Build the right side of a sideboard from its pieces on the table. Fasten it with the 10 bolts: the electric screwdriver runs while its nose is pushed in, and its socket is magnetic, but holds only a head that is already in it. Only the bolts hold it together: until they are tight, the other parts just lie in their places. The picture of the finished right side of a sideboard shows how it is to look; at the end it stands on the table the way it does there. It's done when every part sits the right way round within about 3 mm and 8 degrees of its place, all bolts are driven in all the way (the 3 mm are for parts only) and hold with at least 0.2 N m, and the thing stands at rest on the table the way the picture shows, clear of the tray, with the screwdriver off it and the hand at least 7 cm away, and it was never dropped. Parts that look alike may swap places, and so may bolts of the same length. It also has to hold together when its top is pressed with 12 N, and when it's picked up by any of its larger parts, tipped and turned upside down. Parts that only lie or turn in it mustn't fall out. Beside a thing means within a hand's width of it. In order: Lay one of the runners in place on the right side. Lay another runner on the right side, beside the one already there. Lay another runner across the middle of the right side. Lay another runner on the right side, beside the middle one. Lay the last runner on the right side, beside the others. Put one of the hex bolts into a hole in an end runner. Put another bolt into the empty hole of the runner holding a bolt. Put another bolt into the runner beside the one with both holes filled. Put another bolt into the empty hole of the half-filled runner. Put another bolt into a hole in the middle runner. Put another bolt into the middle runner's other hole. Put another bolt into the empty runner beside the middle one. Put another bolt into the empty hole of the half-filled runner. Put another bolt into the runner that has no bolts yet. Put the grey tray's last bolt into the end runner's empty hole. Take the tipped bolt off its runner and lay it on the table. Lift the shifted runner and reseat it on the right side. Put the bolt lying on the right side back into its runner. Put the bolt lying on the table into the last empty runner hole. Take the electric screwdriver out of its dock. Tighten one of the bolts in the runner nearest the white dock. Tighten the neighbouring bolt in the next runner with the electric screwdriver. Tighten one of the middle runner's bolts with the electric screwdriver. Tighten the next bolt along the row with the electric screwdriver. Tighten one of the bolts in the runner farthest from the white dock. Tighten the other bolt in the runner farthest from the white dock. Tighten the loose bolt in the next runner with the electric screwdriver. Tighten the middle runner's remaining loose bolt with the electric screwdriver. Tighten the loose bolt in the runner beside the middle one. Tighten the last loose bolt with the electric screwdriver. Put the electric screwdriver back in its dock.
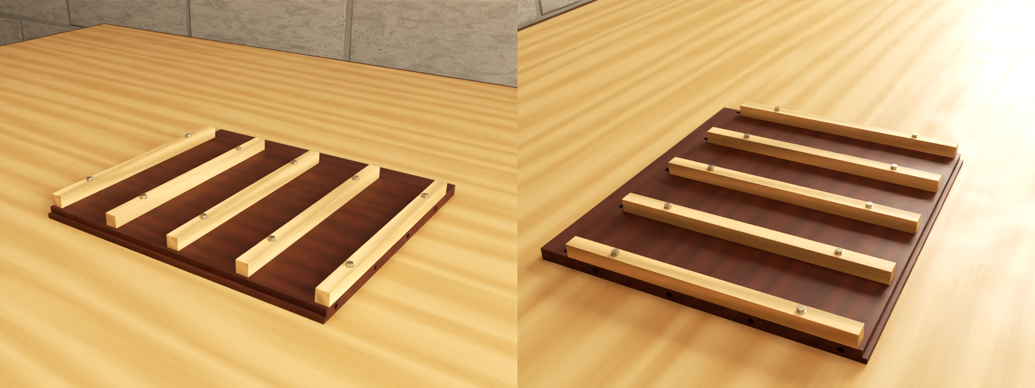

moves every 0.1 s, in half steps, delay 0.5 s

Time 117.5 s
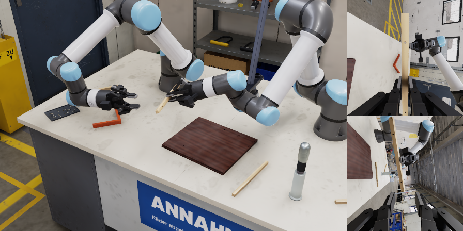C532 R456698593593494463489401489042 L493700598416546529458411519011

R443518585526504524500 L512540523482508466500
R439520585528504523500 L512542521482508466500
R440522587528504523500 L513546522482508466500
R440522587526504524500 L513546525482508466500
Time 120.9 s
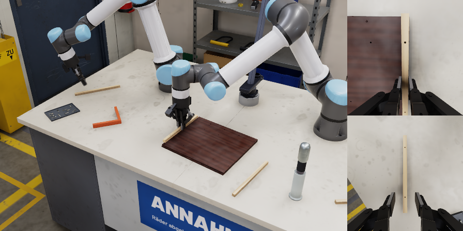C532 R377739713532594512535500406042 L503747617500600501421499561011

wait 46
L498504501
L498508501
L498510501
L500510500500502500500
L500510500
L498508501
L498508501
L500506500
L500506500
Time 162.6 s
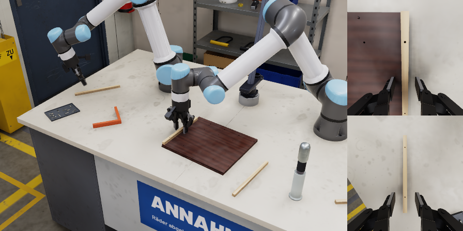C532 R377739713532594512535500406042 L503751617500600501421499562042

R546524519490500529500 L500460500
R545526517489500528500 L502476499
R538526512491500524500 L502490499
R528528509494500517500
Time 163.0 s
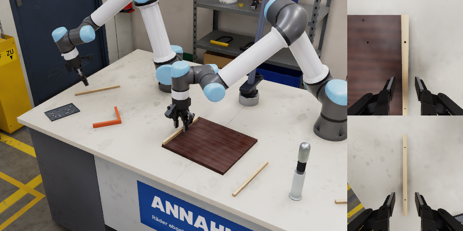C532 R381741715524597509535500406042 L503746618500600501421499562042

R516530507
R505528501499500503500
R500520500
R500512500
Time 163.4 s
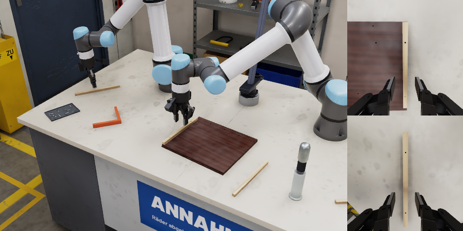C532 R390746718504600501535499406042 L503740617500600501421499562042

hold
hold
hold
R500500500500500500460
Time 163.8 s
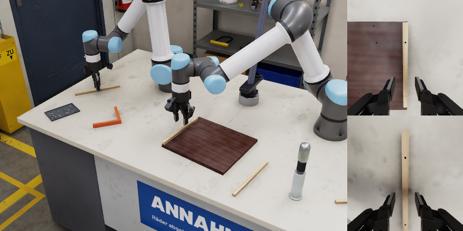C532 R393752719500600500535500406042 L503740617500600501421499562041

R500500500500500500460
R500500500500500500460
R500500500500500500484
hold
hold
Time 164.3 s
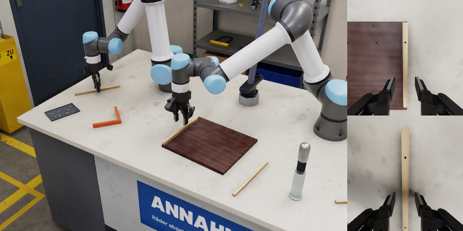C532 R393753719500600500535500406042 L503740617500600501421499562042

hold
hold
hold
hold
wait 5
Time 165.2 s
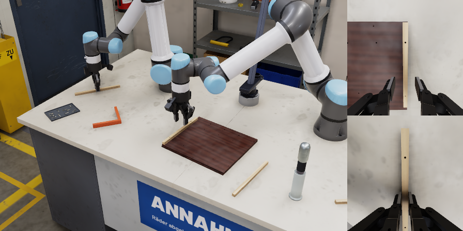C532 R393753719500600500535500406012 L503740617500600501421499562042

hold
R500492500 L503498501501500502500
R500476500 L506492499504498507500
R500458493499498498500 L511486496509496515500
R502442480497494495500 L518480494516494523500
R506442455494488490500 L524476493519492528500
R513458427488482484500 L525474495520492530500
R520472409486478480500 L525476495520492530500
R527480405486478480500 L524478493520492530500
R532482404484478481500 L523480491521492532500
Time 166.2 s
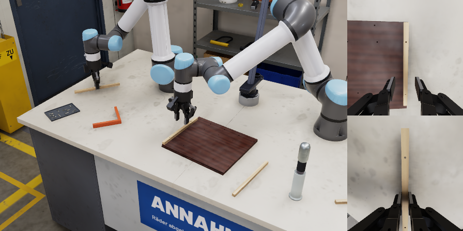C532 R393746718501600499536499407012 L505738617492600506421490560042

R538484403484478481500 L524482490521492532500
R542486403487480482500 L524482490520492530500
R546490405487482482500 L523482491520492530500
R554490407487484482500 L523482491522492529500
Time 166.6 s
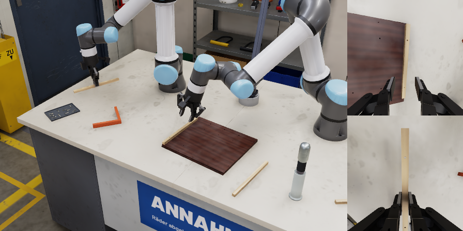C532 R396737702512599493548488413012 L510732616469593519422464552042

R562490412486484485500 L523482491522492529500
R565488417487484487500 L523482491521492532500
R570486419489484486500 L524484490521492532500
R574488421489484486500 L524486490521492532500
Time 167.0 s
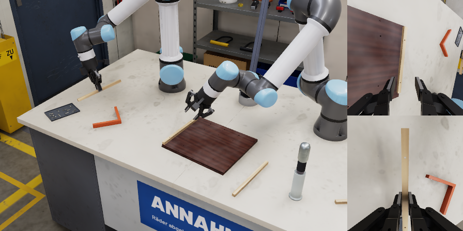C532 R405734681527595487558473423012 L516727614447580529431440540042

R578492428489486486500 L524488490521492532500
R583492432488486484500 L523488491521494532500
R584490438488486484500 L523490491520494530500
R583490444489486486500 L519492493518494526500
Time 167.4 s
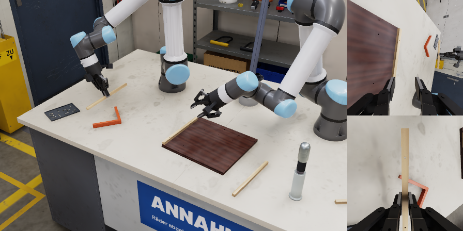C532 R418732662538591484564461433012 L521723612429561535444421525042

R586492449489484486500 L516496495514498520500
R591492453489484486500 L507500496510500513500
R596492457489484486500 L501502497
R598492461488484484500
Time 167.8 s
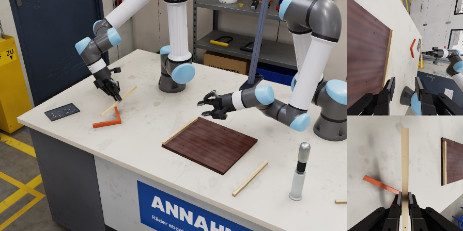C532 R435729647549585482566450444012 L527720610416538537463408510042

R601490466488484484500
R602490472487484482500
R606494479487482482500
R604494487486480480500
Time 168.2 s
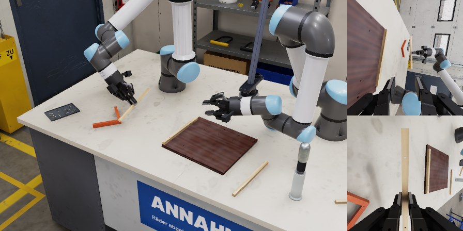C532 R455727636559579483567440456012 L530719609411525538474404501042

R602492495486478480500
R599492499485478479500
R598492500485478479500
R582494500488480479500
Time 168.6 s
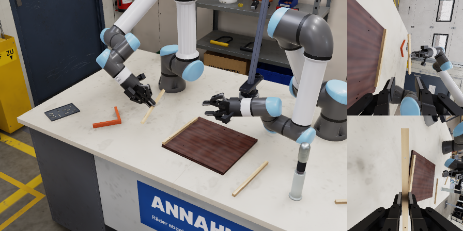C532 R477725629570570485564429470012 L530719609411524538474403501042

R556496504491484485500
R531498505494492490500
R513498502
hold
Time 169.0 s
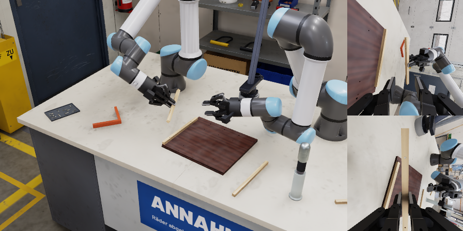C532 R499724628581558491557419487012 L530719609411524538474403501042

R500500500500498500500
hold
hold
hold
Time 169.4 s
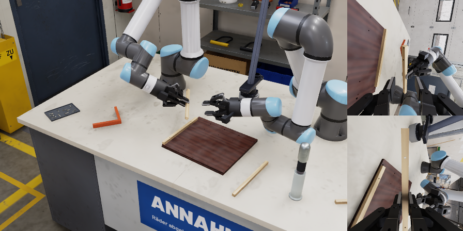C532 R509723629586550496550413498012 L530719609411524538474403501042

hold
hold
hold
hold
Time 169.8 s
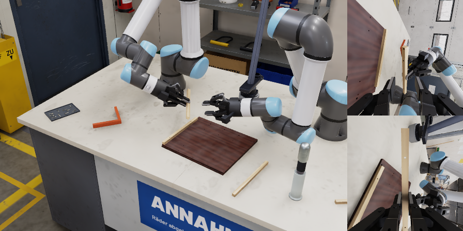C532 R509723629586550497550413498012 L530719609411524538474403501042

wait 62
R499500498498498501500 L501498497499500498500
R501500497497492502500 L502498492497502495500
R503500493492484502500 L504496484495502487500
R504500491486476504500 L505492474493504481500
R506500490482472506500 L509492469491504477500
R504500491482470506500 L510494466489504474500
R504502491482468509500 L511494463489506469500
R504502491482468509500 L511494461487506466500
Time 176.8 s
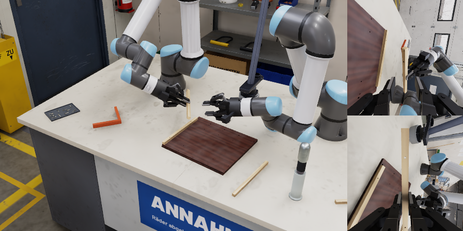C532 R510723628586551500551414504012 L530718607412529538470405503042

R504504491482470506500 L514496457486506464500
R506504490482470506500 L515500454485506463500
R506504490481468507500 L515502451485508463500
R503506489482468509500 L515502451485508463500
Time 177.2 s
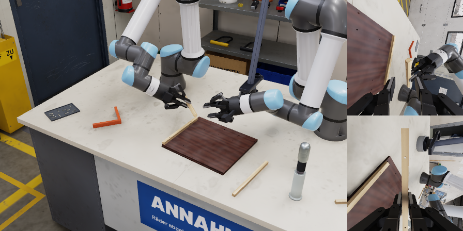C532 R511723626582556513551419527012 L532717599421546540454412511042

R503506489482468509500 L515504451484506461500
R506506490482468506500 L515508454484506461500
R506506490482470506500 L514512452486508462500
R504508491482470506500 L515516451486508462500
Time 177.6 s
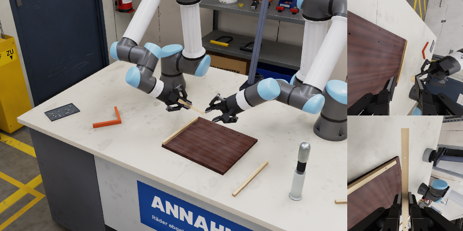C532 R512724624575562523546426550012 L535717589437568538435427523042

R503506489481468507500 L514516452485508463500
R505508488481468507500 L513516451486508464500
R505508488482468509500 L513518451486508464500
R503508489482470509500 L514520450485508463500
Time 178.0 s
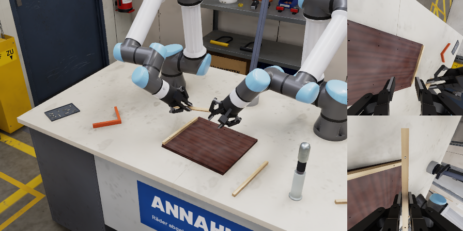C532 R513726621565570531535436569012 L538718579461586533420450534042

R503508489481468507500 L513520448485508463500
R503508489481468507500 L511522449485508463500
R505508488482468509500 L512526449485508463500
R505508488482470509500 L511528449483506464500
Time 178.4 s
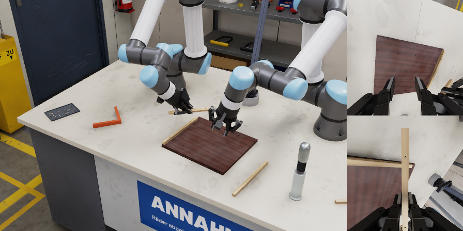C532 R513727619553577535519449584012 L541722568487596526413476543042

R503508489482468506500 L511530452484508465500
R503508489482468506500 L511534452486508464500
R505510488481470507500 L513538451485508463500
R505510488481470507500 L514538452485508463500
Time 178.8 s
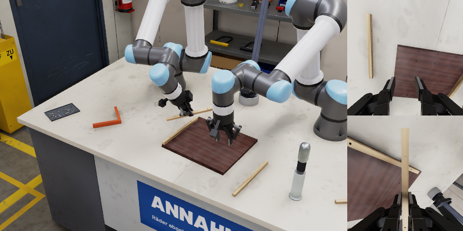C532 R514729616540585535500462592012 L544726556515598515413505549042

R505510488481468507500 L514538452486508464500
R505510488482468509500 L513542451486508464500
R506512490482468509500 L509540460486506469500
R505512488481468507500 L506532471489504478500
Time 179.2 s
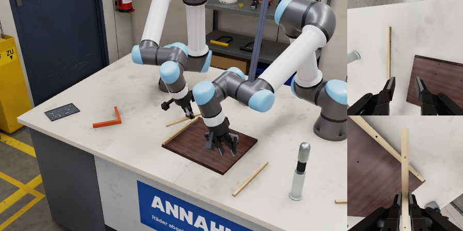C532 R515731614528591531479474594012 L547732546541591503422533552042

R505512488481470507500 L501520483493504488500
R505514488481470507500 L501512495
R505514488481468507500
R505514488481468507500
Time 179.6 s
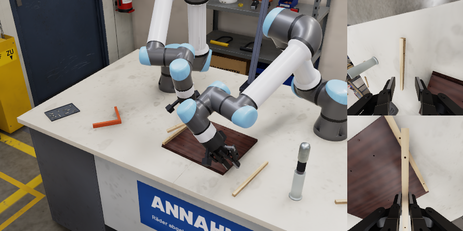C532 R516733611516596524457485589012 L550740535562578492436556552042

R506516490482470506500
R506520490482472506500
R502526492487478505500
R501534497492488502500
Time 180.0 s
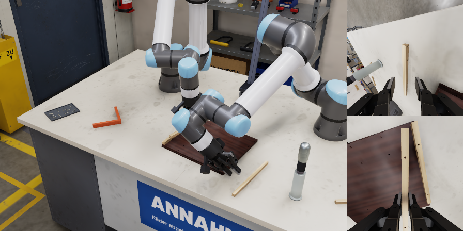C532 R517736608506599513438494578012 L551742533566574489440561552042

R500532500496494500500
R501526502
R500516500
hold
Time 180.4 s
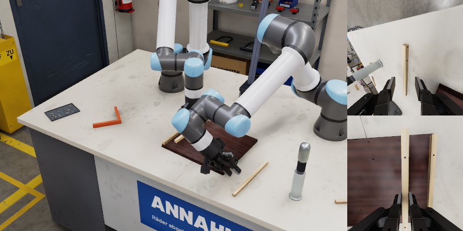C532 R517741606500600502423499564012 L551742533566574489440561551042

hold
hold
hold
hold
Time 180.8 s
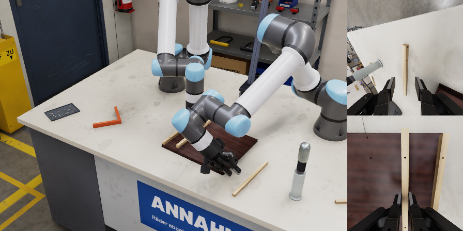C532 R518747606500600500421500561012 L551742533566574489440561551042

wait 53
R500502500
R500506500
R500508500
R500510500
R500510500
R500510500
R500508500
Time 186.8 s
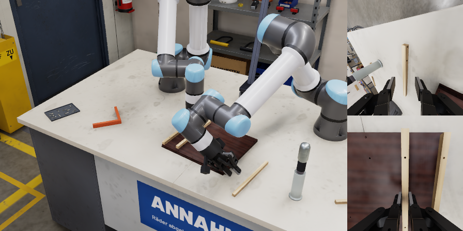C532 R517747606500600500421500562012 L551742533566574489440561551042

R500506500
R500506500
hold
hold
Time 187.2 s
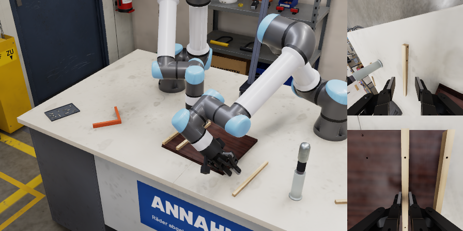C532 R517749606500600500421500562012 L551742533566574489440561551042

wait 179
R500506500500500500530
hold
hold
hold
R500494500 L505496504501500502500
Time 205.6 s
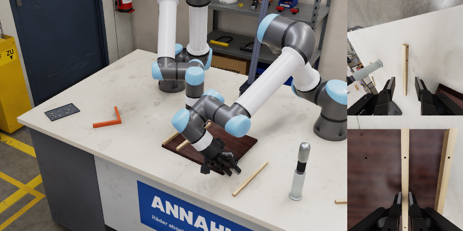C532 R518750606500600500421500562012 L551742533566574489440561551042

R500486500 L514492512502500508500
R500472500 L529484522503502517500
R500458500 L545478533506504526500
R502454499 L556478543508504533500
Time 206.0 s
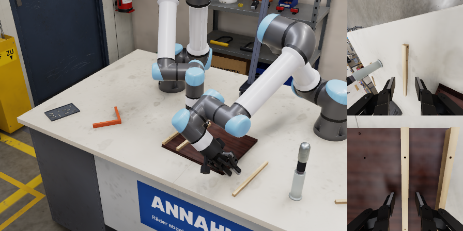C532 R518751606500600500421500562042 L551742533566574489440561551042

R501464502 L560486546508504537500
R501480502 L557496545508504537500
R500490500 L559504544509506539500
L558516542510506536500
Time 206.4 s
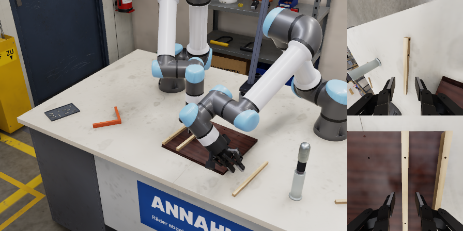C532 R518745606500600500421500562042 L557739538557582490434552554042

L558526542508506537500
L556532539507506535500
L551536535507506531500
L539538526506504522500
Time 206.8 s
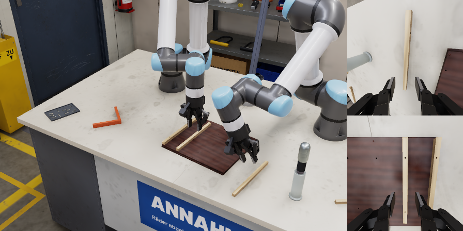C532 R518740606500600500421500562042 L570738548532595494425529559042

L524538516504502514500
L510532506
L504524502
L500516500
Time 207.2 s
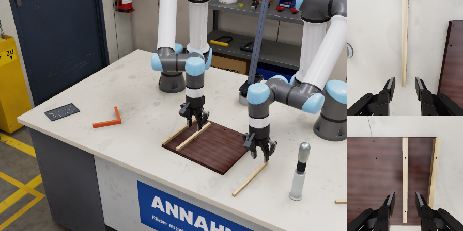C532 R518740606500600500421500562042 L582745556506600498423506564041

L500506500500500500500
R500500500
L500500500
L500500500500500500460
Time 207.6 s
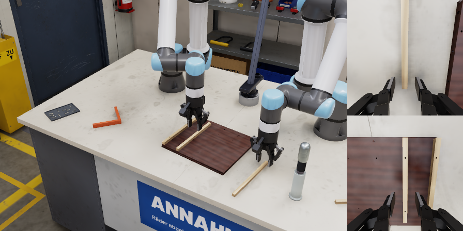C532 R518740606500600500421500562042 L585752559500600500424500565042

L500500500500500500460
L500500500500500500460
L500500500500500500481
hold
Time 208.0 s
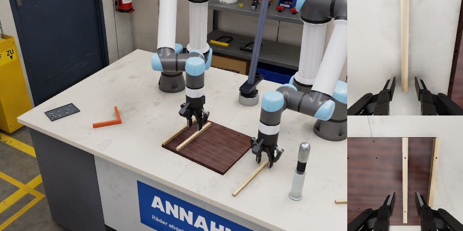C532 R518740606500600500421500562042 L585753559500600500424500565042

hold
hold
hold
hold
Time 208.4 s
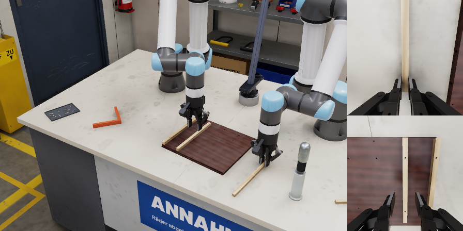C532 R518740606500600500421500562042 L585753559500600500424500565012

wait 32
L500492500
L500474500
L496454500501498497500
L488438503501494495500
L477434504503486489500
L468440505506478483500
L461452505508474479500
L457460502508472479500
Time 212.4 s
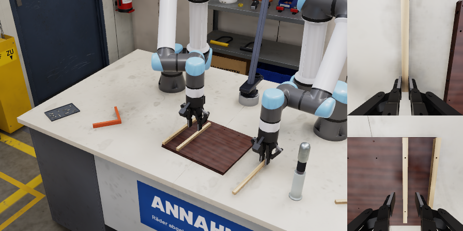C532 R518740606500600500421500562042 L584747559500600500423500564012

L460466503508470479500
L463470504508470479500
L465474504509470480500
L467478503509470480500
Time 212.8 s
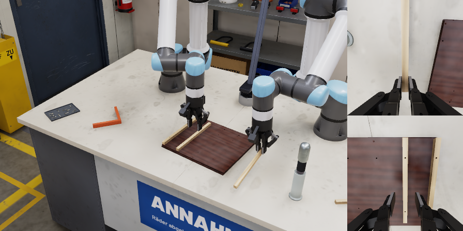C532 R518740606500600500421500562042 L578734560511599504415507552012

R505494497500502500500 L467480503511470479500
R514486492497508499500 L468482505511468479500
R528472481495514496500 L471486506509468480500
R545456466492522495500 L473490505509470480500
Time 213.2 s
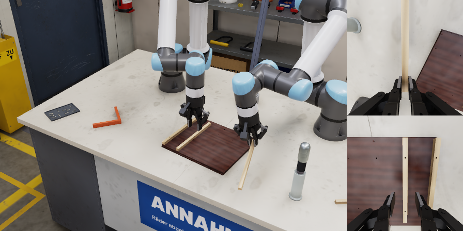C532 R518740606500600500421500562042 L570727560525596514407519533012

R559446458491528493500 L475492501510470482500
R568444455489530493500 L476494503510468482500
R568446455489530493500 L477496504510468482500
R568446455489532493500 L479496503510470482500
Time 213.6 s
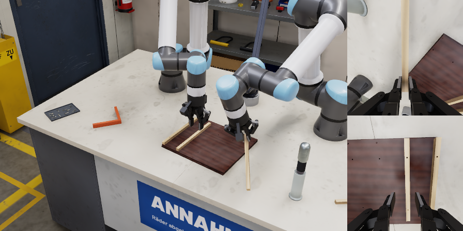C532 R521736604501600498425502566042 L563723562534590527406532512012

R567448456490532492500 L480496502512470481500
R569452452489532493500 L480498502512468481500
R569456452489532493500 L480502502513468483500
R562462456489530493500 L481502504511468484500
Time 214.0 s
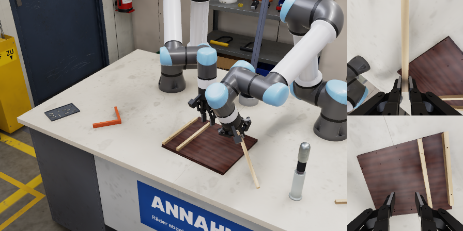C532 R535724594504599490442511581042 L558722562538583541411545493012

R552468462489526493500 L481502504511468484500
R539480472492518495500 L482500501511468484500
R523490484496510498500 L483502503513468483500
L483504503514470485500
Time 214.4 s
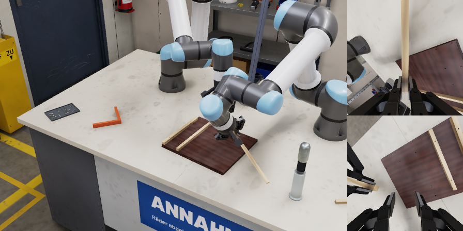C532 R550714584505598481464520591042 L553721563537573557421557478012

R502498499 L485506502514470485500
R500498500499500498500 L485504502513468483500
R500500500 L483504503513468483500
L483504503514470485500
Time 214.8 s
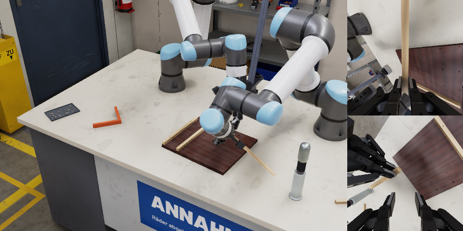C532 R559709578505597475478525594042 L549721564531564571436569465012

L483504503514470485500
L483504503514468485500
L485502502514468485500
L485502502514470485500
